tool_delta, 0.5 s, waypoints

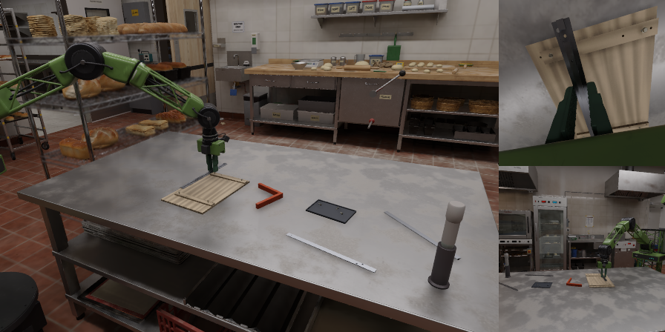R -169 547 1291, 1 100 1, 84 0 -54, 18. Base. Camera 601, -1 38 93, 100 3 0

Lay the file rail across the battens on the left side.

R483499522500500500490
